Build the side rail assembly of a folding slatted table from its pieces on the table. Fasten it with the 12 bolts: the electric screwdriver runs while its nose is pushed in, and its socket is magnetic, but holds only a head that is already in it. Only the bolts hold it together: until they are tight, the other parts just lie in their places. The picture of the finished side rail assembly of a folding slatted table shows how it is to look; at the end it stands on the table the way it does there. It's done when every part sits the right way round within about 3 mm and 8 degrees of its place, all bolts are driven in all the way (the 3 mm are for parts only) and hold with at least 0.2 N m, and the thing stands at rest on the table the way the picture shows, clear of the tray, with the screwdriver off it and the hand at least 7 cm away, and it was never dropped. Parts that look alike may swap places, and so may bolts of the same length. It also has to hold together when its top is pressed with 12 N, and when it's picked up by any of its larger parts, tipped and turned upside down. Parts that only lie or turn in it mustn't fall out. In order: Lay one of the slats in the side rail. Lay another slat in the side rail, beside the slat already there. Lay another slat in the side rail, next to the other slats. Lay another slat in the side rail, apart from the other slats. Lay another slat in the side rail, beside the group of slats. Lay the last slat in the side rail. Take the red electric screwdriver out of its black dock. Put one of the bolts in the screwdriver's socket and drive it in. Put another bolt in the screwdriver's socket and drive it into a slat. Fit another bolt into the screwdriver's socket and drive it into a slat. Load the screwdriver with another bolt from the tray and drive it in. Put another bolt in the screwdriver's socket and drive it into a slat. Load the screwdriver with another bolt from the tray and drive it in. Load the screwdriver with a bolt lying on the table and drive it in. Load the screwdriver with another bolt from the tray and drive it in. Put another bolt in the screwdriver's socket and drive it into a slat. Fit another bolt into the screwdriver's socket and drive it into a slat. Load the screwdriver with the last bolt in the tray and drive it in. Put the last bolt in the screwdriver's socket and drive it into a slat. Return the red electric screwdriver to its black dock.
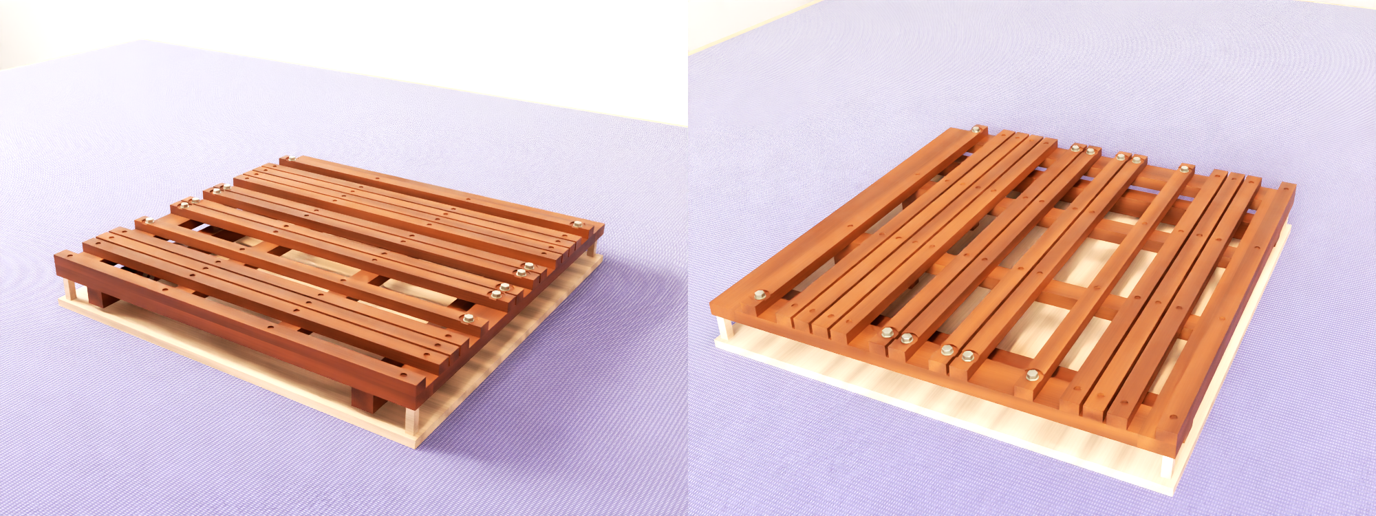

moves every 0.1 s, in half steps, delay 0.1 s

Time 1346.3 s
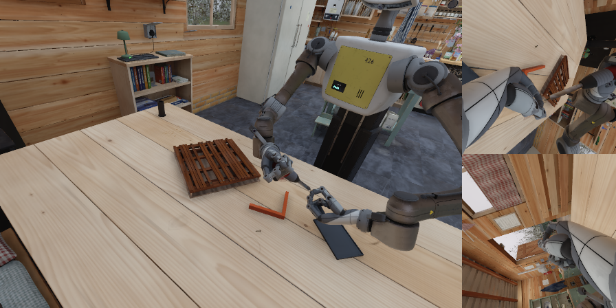C535 R543571355543430443459541418000t525584619i526583597m506536563r488533560e558597489 L578620375458479588559420509000t519454622i520444623m507453575r489455566e697585360

R449474542501498510500 L485496528
R449482570503496518500 L474492547501504503500e477508500
R458494586503494525500 L464490565503506507500
R463504597504494528500e454498577 L456488578507510509500
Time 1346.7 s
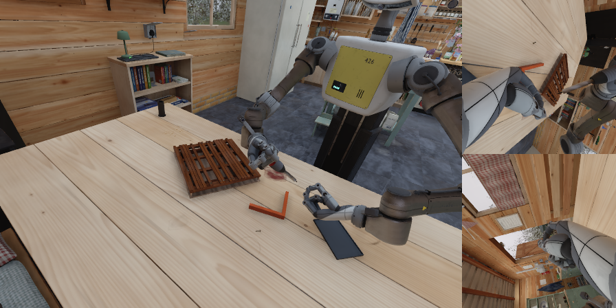C535 R533568365550435443457538418000t525584619i526583597m506536563r488533560e547595501 L574619382460478589560420507000t519454622i520444623m507453575r489455566e693587360

R469506598503492530500e461498577 L451488585507512511500
R473508600503492530500 L448488590509514512500
R474508598503492530500e472498574 L448486590509514512500
R474508598502492532500 L448486590509514512500
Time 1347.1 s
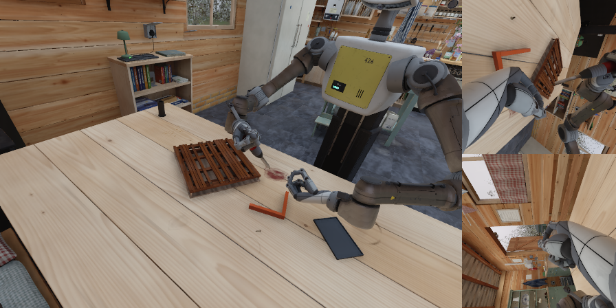C535 R528570383563447444454532417000t525584619i526583597m506536563r488533560e541595515 L565617397469470590566425498000t519454622i520444623m507453575r489455566e685593363

R474508598502492532500e481494568 L447488592509514512500
R475510600503492530500 L447490592509514512500
R475510600503492530500 L447488592508512514500e423530540
R476510598502492532500 L450488591509512512500
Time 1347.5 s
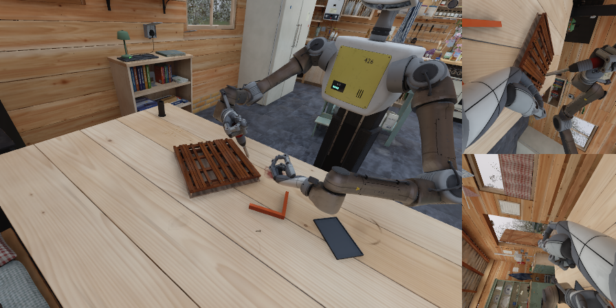C535 R522573403576463446451524416000t525584619i526583597m506536563r488533560e536594531 L554614416482461590572432485000t519454622i520444623m507453575r489455566e670601370

R475508597502492532500e488484558 L450486591509514512500
R475510597503492530500 L449486593509514512500
R475512597503492530500r500502496 L446486594509514512500
R477514596505492531500 L447486592509514512500
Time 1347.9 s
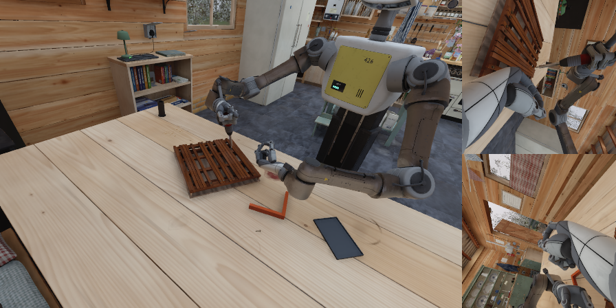C535 R516577426585484449451514414000t525584619i526583597m506536563r488533560e534591549 L542611438497453588576442472000t519454622i520444623m507453575r489455566e649608384

R480518593505492531500e495480551 L448486590508514514500
R481526586503492530500 L450486587506512513500
R483534576502492524500 L451488585507512511500
R488544556501494517500 L458490575507508509500
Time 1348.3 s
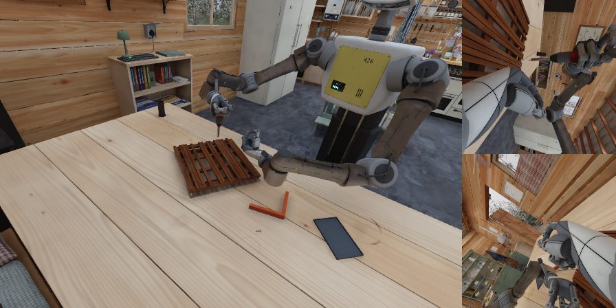C535 R512583445588503453453506412000t525584619i526583597m506536563r488533560e534589560 L531609457511448585578452460000t519454622i520444623m507453575r489455566e631608399

R494548534501496510500 L466490561504506505500e441484548
R501540514501498505500 L478492541501502503500
R503524502 L488494523
R504512498 L496494514500500500500
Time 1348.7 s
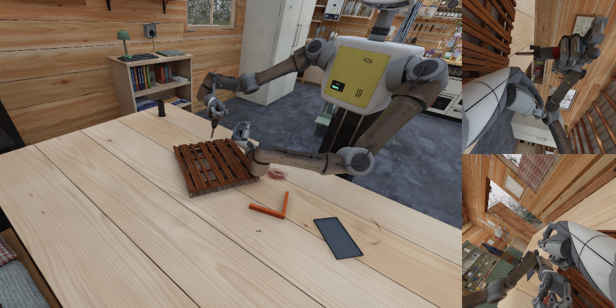C535 R510592451589508454454504411000t525584619i526583597m506536563r488533560e536591561 L523607468517447583578456456000t519454622i520444623m507453575r489455566e622606407

R503506499 L498496511
R502504501 L498498508
R502502501502500504500 L500498504
hold
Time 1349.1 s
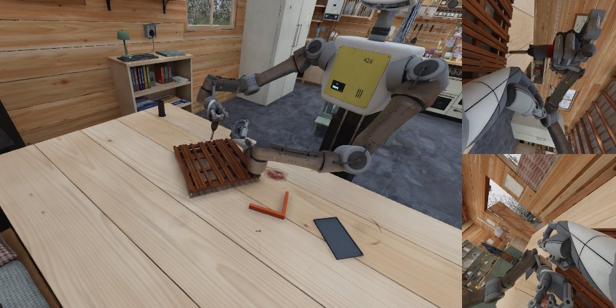C535 R510594451589508455454504411000t525584619i526583597m506536563r488533560e537592561 L522607471517446583578456456000t519454622i520444623m507453575r489455566e621606408

L503496502
hold
hold
R503498499 L503498499
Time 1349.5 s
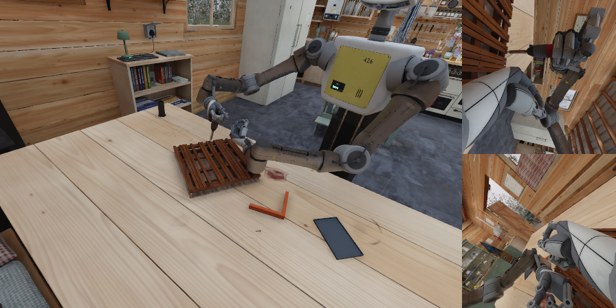C535 R510594451589509455454504411000t525584619i526583597m506536563r488533560e536592561 L522607471517446583578455456000t519454622i520444623m507453575r489455566e621606408

hold
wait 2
R504496500
hold
hold
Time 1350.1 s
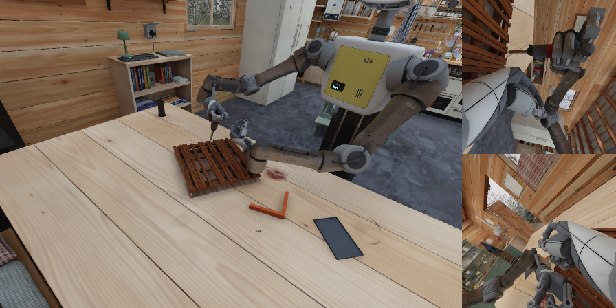C535 R510595451589509455454504411000t525584619i526583597m506536563r488533560e536592561 L522607471517446583578455456000t519454622i520444623m507453575r489455566e621606408

hold
hold
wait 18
R503498499
R504500498
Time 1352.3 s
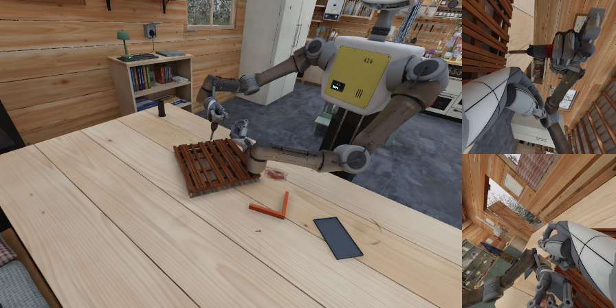C535 R510595451589509455454504411000t525584619i526583597m506536563r488533560e536592561 L522607471517446583578455456000t519454622i520444623m507453575r489455566e621606408

R504500498
R504500498
R504502500
R504502500
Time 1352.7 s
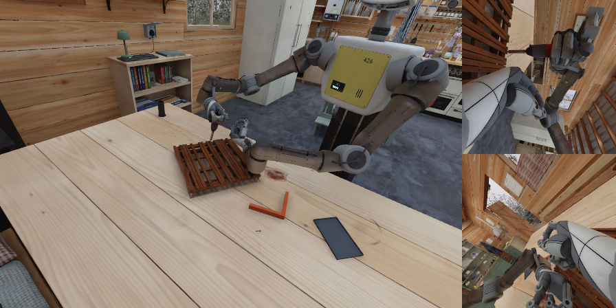C535 R510595451589509455454504411000t525584619i526583597m506536563r488533560e537592561 L522607471517446583578455456000t519454622i520444623m507453575r489455566e621606408

R503502499
R503500499
R503500499
R502500501
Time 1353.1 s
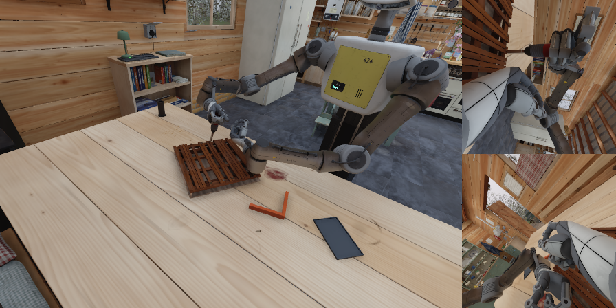C535 R510596451589509455454504411000t525584619i526583597m506536563r488533560e537592560 L522607471517446583578455456000t519454622i520444623m507453575r489455566e621606408

hold
R503500502
R503498502
R502496504499500502500
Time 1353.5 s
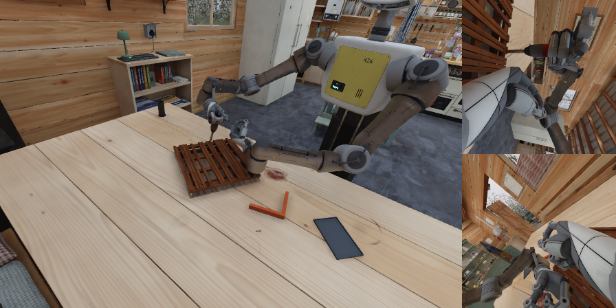C535 R510597451589509455454504411000t525584619i526583597m506536563r488533559e537593560 L522607471517446583578455456000t519454622i520444623m507453575r489455566e621606408

R500492507496500500500
R497490512492500498500
R493482524486500496500e504506498
R491478534481500493500
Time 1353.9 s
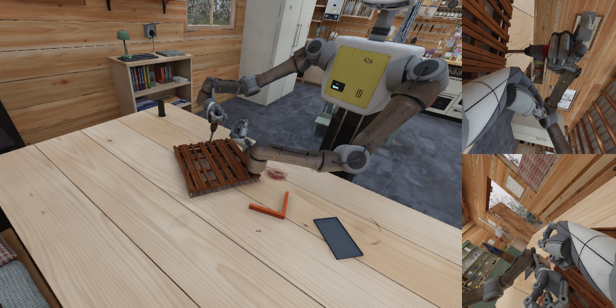C535 R509596453589507454454501411000t525584619i526583597m506536563r488533559e538593561 L522607471517446583578455456000t519454622i520444623m507453575r489455566e621606408

R488478539477500491500
R487478541476498490500
R486480538476498490500
R487484537477500491500
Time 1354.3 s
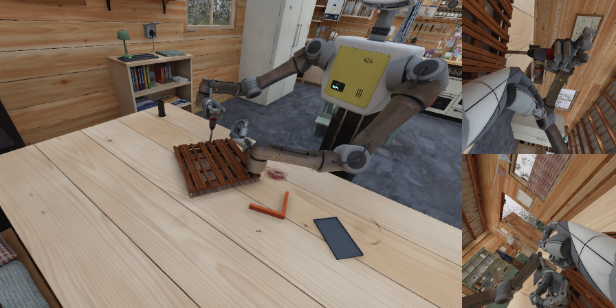C535 R505591462589492455454489412000t525584619i526583597m506536563r488533559e541597561 L522607471517447583578455456000t519454622i520444623m507453575r489455566e621606408

R488490535481500493500
R490492532482498494500
R497494521489498496500
R500496512494500499500
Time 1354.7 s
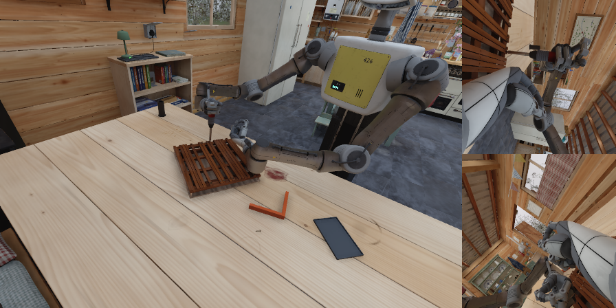C535 R502589469588481456453480414000t525584619i526583597m506536563r488533559e542600560 L522607471517447583578455456000t519454622i520444623m507453575r489455566e621606408

hold
hold
R503496499
hold
hold
